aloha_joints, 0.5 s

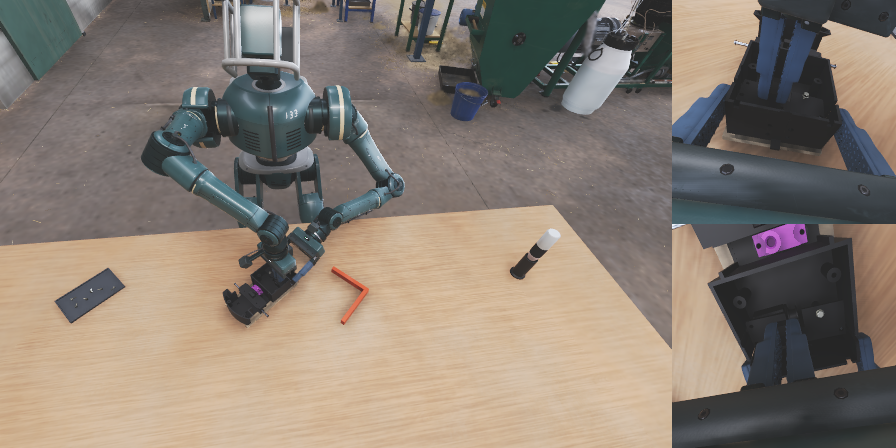R joints 109 5 -126 79 -62 62 115, 494 -10 49, 0 0 -100, -81 -59 0, 7. L joints 27 38 -54 117 -153 28 18, 466 6 47, 60 -74 -31, -77 -63 0, 93. Torso joints 284. Base. Camera 1002 27 863, -64 15 -75, 15 99 6
[0.467, 0.666, -0.939, 2.044, -2.670, 0.492, 0.312, 0.85, 1.898, 0.084, -2.197, 1.380, -1.087, 1.088, 2.005, 0.06, 0.284, 0.000, 0.000, 0.000]

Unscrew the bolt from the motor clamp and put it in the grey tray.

[0.467, 0.663, -0.941, 2.041, -2.672, 0.494, 0.311, 0.76, 1.902, 0.084, -2.195, 1.380, -1.084, 1.094, 2.007, 0.00, 0.284, 0.000, 0.000, 0.000]
